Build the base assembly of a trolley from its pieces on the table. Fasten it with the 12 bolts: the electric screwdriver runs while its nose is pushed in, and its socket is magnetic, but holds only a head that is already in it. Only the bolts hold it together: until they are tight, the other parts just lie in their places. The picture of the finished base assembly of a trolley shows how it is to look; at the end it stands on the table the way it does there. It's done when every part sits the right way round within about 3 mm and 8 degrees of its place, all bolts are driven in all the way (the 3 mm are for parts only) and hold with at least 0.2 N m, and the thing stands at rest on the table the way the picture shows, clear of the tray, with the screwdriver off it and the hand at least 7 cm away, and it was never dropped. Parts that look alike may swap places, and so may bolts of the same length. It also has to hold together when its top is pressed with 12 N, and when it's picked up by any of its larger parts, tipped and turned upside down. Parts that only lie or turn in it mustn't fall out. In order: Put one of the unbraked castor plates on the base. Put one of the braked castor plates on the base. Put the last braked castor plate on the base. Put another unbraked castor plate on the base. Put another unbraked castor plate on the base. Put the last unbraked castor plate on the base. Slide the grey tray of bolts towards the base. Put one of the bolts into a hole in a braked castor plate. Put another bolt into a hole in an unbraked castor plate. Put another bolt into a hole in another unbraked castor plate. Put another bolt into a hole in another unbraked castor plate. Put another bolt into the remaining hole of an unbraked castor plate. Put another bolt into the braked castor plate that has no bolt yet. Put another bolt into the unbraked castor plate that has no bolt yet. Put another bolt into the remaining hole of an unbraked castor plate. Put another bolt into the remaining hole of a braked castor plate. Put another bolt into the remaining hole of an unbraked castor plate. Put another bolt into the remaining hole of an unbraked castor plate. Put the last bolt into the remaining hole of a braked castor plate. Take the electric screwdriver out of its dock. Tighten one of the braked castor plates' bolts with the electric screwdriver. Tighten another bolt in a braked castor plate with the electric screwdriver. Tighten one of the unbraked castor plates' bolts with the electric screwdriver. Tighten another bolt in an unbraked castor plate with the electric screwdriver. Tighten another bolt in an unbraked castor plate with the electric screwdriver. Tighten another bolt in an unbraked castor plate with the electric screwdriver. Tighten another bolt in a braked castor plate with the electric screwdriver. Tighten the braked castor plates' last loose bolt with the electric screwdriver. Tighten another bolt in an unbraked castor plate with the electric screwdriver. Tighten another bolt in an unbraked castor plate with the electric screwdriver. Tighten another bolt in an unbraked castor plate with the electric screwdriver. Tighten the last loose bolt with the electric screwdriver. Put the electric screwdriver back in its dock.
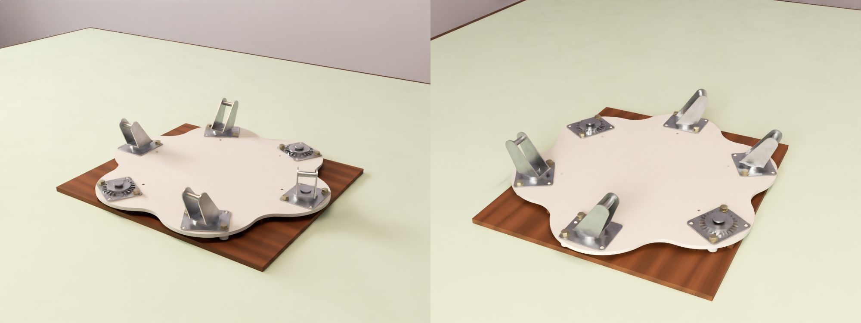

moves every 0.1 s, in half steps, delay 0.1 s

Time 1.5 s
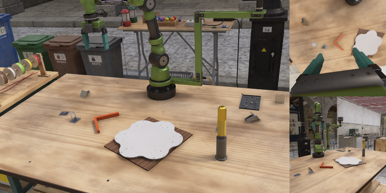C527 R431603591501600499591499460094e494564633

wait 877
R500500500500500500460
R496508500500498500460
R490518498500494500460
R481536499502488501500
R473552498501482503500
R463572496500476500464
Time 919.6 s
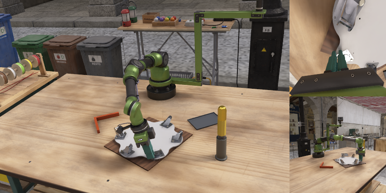C527 R485689490522597496511502599008e473625570

R500500500500500500500
hold
hold
hold
hold
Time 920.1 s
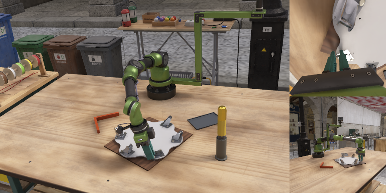C527 R485689490522597496511502599014e472626570

hold
hold
hold
hold
hold
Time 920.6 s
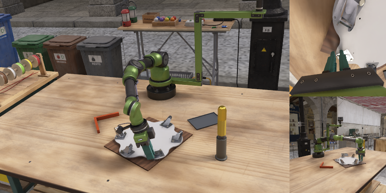C527 R485689490522597496511502599014e472626570

hold
hold
hold
hold
hold
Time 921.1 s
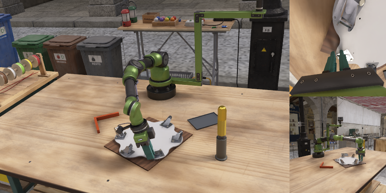C527 R485689490522597496511502599014e472626570

hold
hold
hold
hold
hold
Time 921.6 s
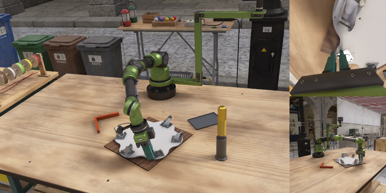C527 R485689490522597496511502599014e472626570

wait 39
R500498500503500499500
R500494500504500500500
R500484500
R500472500
R500458500
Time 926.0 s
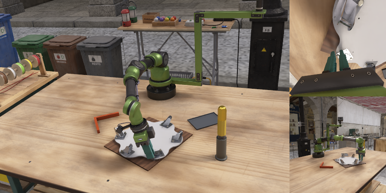C527 R485687490522597497511500599014e474625569

R500448500
R500444500
R500448500
R500462500
R500476500
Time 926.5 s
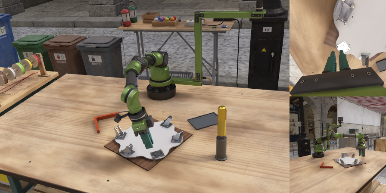C527 R485673490523597497511500599014e478620569

R500490500
hold
R500500500
hold
hold
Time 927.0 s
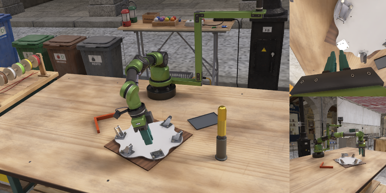C527 R485671490522597497511500599014e479620569

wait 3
Re509494499
hold
R500500500e513488499
hold
Re516490498
